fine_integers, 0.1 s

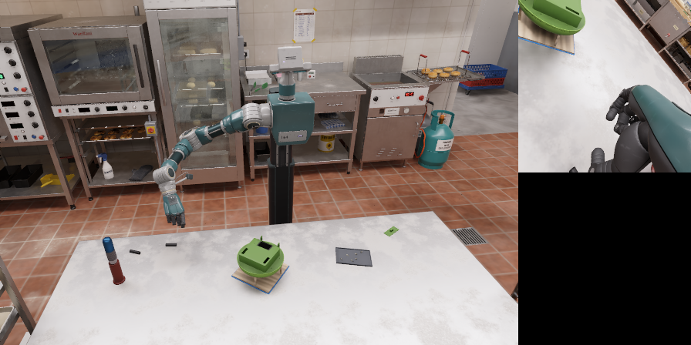R 373 -521 141, 0 0 -100, 94 34 0, 27, tips 16 15 110, 17 70 108, 6 44 74, -10 41 66, -21 39 59. Base. Camera 1588 -306 1069, -86 9 -50, 12 99 -2
37320,-52067,14130,-18007,-25729,-24,2685,1616,1517,10972,1675,7034,10812,572,4369,7399,-979,4055,6570,-2099,3923,5936,0,0,0

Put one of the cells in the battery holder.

35822,-56717,12370,-19986,-24289,-22,1771,1707,2389,10610,1760,6854,10705,571,4370,7391,-985,4064,6550,-2089,3921,5913,-4,-5,-1
